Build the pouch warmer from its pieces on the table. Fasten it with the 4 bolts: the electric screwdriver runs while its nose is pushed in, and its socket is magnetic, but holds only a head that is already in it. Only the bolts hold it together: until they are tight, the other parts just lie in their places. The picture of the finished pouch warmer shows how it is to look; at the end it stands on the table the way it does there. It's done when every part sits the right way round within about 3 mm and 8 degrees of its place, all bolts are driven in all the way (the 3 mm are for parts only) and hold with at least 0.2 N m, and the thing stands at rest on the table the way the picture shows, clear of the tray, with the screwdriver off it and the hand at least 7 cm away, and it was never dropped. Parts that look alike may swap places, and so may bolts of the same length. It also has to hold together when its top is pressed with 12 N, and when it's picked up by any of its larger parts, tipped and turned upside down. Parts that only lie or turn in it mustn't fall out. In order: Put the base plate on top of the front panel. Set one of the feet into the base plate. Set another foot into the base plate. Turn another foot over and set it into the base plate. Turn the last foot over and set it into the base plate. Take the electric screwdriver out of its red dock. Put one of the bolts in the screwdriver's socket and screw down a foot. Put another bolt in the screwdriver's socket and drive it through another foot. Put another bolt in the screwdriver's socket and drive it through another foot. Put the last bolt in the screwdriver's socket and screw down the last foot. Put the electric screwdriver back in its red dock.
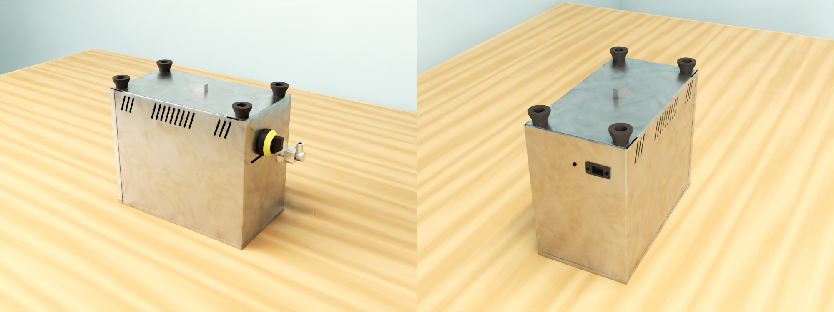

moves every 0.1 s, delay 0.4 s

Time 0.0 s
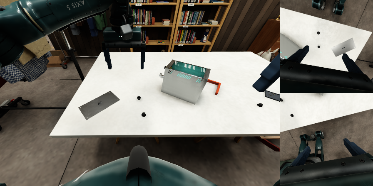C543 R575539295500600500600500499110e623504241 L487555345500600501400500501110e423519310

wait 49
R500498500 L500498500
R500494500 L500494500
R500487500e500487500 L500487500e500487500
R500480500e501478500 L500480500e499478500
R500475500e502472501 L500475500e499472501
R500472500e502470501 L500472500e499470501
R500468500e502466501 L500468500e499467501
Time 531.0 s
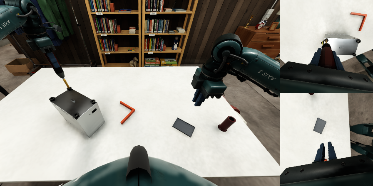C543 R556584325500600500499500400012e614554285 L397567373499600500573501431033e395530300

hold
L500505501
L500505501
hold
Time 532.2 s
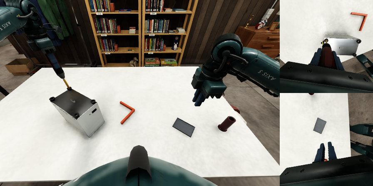C543 R556584325500600500499500400012e614554286 L397568373498600500573501431033e395530300

hold
L500506500
hold
hold
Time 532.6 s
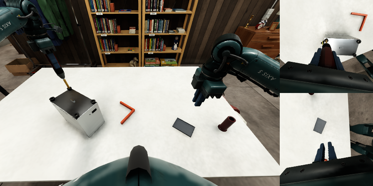C543 R556584325500600500499500400012e614554286 L397568373498600500573501432033e395530300

hold
hold
hold
hold
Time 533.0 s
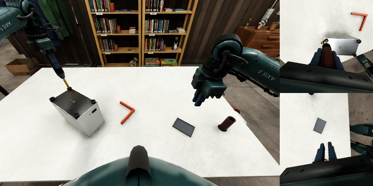C543 R556584325500600500499500400012e614554286 L397568373498600500573501431033e395530300

hold
hold
hold
hold
hold
hold
Le500509501
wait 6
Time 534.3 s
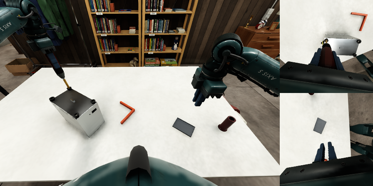C543 R556584325500600500499500400012e614554286 L397568373498600500573501431033e395532300

hold
hold
hold
hold
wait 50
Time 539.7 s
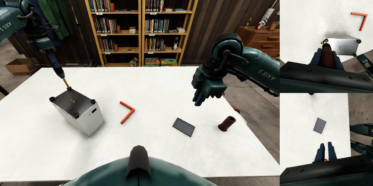C543 R556584325500600500499500400012e614554286 L397568373498600500573501431033e395532300

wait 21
L499505501
L499503501
L500501501
L500500500
hold
hold
hold
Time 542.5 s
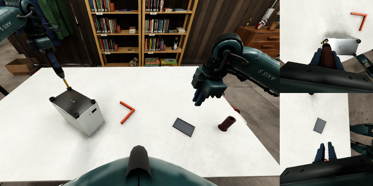C543 R556584325500600500499500400012e614554286 L397567373499600500573501431033e395531301

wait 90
L500501500
L500500500
hold
L500500501
hold
hold
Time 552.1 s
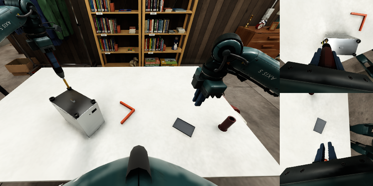C543 R556584325500600500499500400012e614554285 L397567373499600500573501431033e395531300

hold
hold
hold
hold
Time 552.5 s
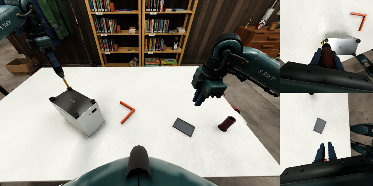C543 R556584325500600500499500400012e614554285 L397567373499600500573501431033e396531301

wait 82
L500497500
L500493500
L500487500
L500481499
L500480499
L500480500
L501484500
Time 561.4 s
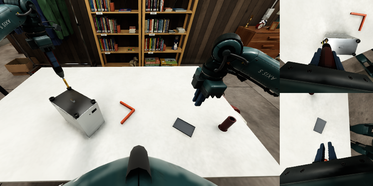C543 R556584325500600500499500400012e615554285 L397565373499600499573500431033e396530301

hold
hold
hold
hold
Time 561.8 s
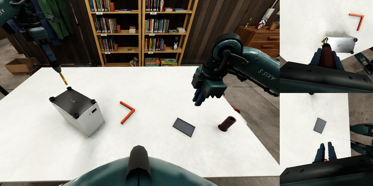C543 R556584325500600500499500400012e615554285 L397557373499600500573501431033e399526302

hold
hold
hold
hold
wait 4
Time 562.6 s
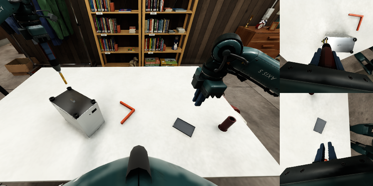C543 R556584325500600500499500400012e615554285 L397557373499600500573501431033e399526302

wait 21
R501500500 L501498499
R510500503e506494494 L508493497
R522500506e513487487 L518489494
R536500510e518481480 L533489490e495496495
R546500512 L545494487e493492492
R551499515500500500500 L551497485e495490493
R552500515 L553501484e499492496
R552500516 L553503484e503492499
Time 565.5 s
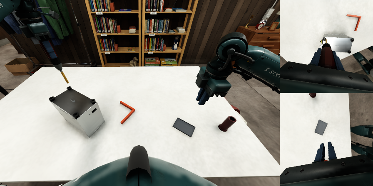C543 R564583327500600500499500400012e619549280 L405554371499600500573501431033e398525301

R552500515 L553505485
R551501514 L553507485
R548500514 L553509485
R539500511 L552509485
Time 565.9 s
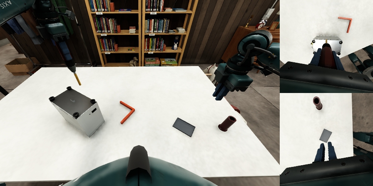C543 R585583333499600500499500400012e624547272 L426555364498600500573501431033e397521299

R527500508 L552509484
R514500504 L552511484
R505500501 L551512485e521499511
L551511485
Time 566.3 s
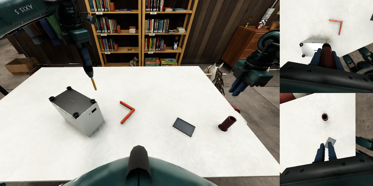C543 R605583338499600499499499400012e626546269 L448558358498600500573501431033e401521302

L551511485
L552511485
R500500500 L551512484
L552512484
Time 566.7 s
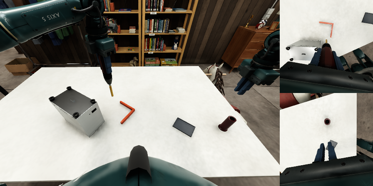C543 R609584339500600500499500400012e626546268 L469564351498600500573501431033e411522307

L552513484
L552512484
L550511484500500499500
L549511485
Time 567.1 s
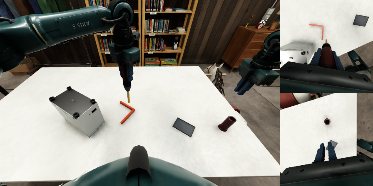C543 R609584339500600500499500400012e626546268 L490569345499600500573501431033e424523312

L546511487
L537508489
L526505492
L514502496
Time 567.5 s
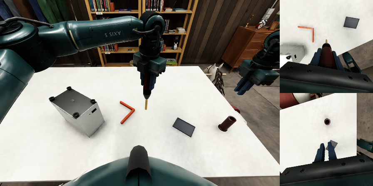C543 R609584339500600500499500400012e626546268 L512575338499600500573501431033e441525314

L505500498
hold
hold
hold
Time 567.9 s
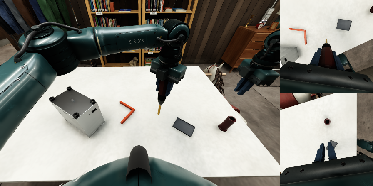C543 R608584340500600500499500400012e626546268 L524578334499600500573501431033e452526313

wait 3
B500498500
B500495500
B500491500
B500488500
B500485500
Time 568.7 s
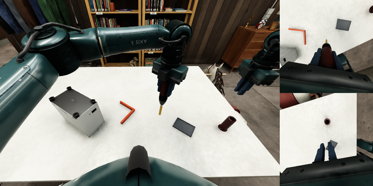C543 R609584339500600500499500400012e626546268 L524578334500600500573500431033e452526313

B500482500
B500479500
B500476500
B500473500
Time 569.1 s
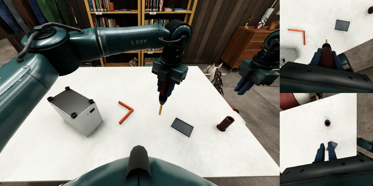C543 R609584339500600500499500400012e627546268 L524578334500600500573500431033e453526313

B500470500
B500468500
B500466500
B500465500
